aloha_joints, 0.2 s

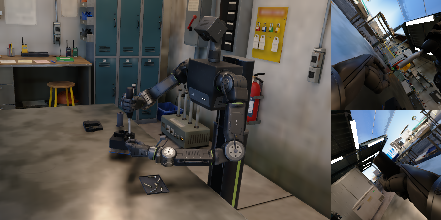R joints 49 16 -54 88 123 -23 15, 520 140 327, -39 92 9, 92 37 15, 0, tips 31 54 86, 17 29 61, 5 28 61, -7 24 59, -17 23 57. L joints 6 25 -23 93 139 -21 -16, 535 87 138, 21 -96 17, -98 -20 2, 0, tips 14 -35 89, 16 -46 92, 5 -38 53, -8 -36 47, -18 -35 43. Torso joints 711. Base. Camera 1020 1390 699, -43 -86 -28, -90 43 6
[0.110, 0.437, -0.398, 1.618, 2.428, -0.362, -0.279, 0.00, 0.014, -0.035, 0.089, 0.016, -0.046, 0.092, 0.005, -0.038, 0.053, -0.008, -0.036, 0.047, -0.018, -0.035, 0.043, 0.849, 0.274, -0.939, 1.536, 2.143, -0.405, 0.269, 0.00, 0.031, 0.054, 0.086, 0.017, 0.029, 0.061, 0.005, 0.028, 0.061, -0.007, 0.024, 0.059, -0.017, 0.023, 0.057, 0.711, 0.000, 0.000, 0.000]

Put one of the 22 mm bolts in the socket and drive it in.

[0.103, 0.437, -0.395, 1.633, 2.426, -0.346, -0.276, 0.00, 0.017, -0.047, 0.082, 0.019, -0.033, 0.081, 0.005, -0.037, 0.053, -0.009, -0.035, 0.047, -0.018, -0.035, 0.043, 0.850, 0.277, -0.943, 1.537, 2.139, -0.404, 0.272, 0.00, 0.028, 0.063, 0.080, 0.018, 0.037, 0.042, 0.004, 0.039, 0.045, -0.009, 0.037, 0.042, -0.019, 0.034, 0.039, 0.711, 0.000, 0.000, 0.000]
